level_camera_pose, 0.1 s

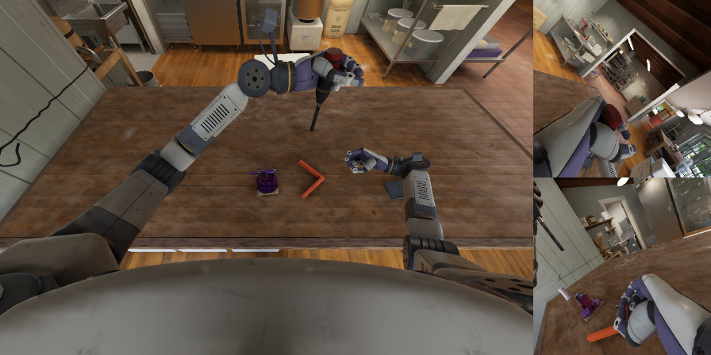R 301 550 394, -90 35 -28, -35 -15 93, 0, tips 18 38 106, 20 51 108, 6 43 71, -10 41 62, -22 40 56. L 193 198 377, 86 0 -51, -51 3 -86, 9, tips 16 -16 126, 20 -37 117, 6 -43 77, -10 -39 76, -22 -36 74. Base. Head 0 58. Camera 658, 0 85 53, 100 0 0
R575637349410535472465485593000t500500500i500500500m500500500r500500500l500500500 L548549344586500449449503414009t500500500i500500500m500500500r500500500l500500500 B500500500 E500500

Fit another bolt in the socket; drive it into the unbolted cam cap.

R565636350406520472470488594000t500501499i500499500r500500499l500500499 L548549344586501449449503414006t501498500m500499496r500498490l501497485 E501500
